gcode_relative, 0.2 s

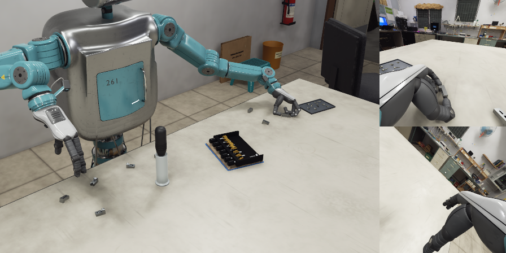R 507 -397 268, 0 0 -100, 100 0 0, 96, tips 15 -12 123, 21 106 124, 4 106 125. L 434 635 -1, 41 -58 -70, -82 -58 0, 22, tips 17 -21 106, 17 -73 108, 7 -43 74. Base. Camera 1331 -744 823, -65 59 -48, 67 74 0

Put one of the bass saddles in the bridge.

T2 G91 G1 X-0.3 Y-0.3 Z-0.1 A0.0 B0.0 C0.0 S10.0
T2 M100 (thumb) 0.6 -5.1 0.0
T2 M100 (index) 0.6 5.2 -0.2
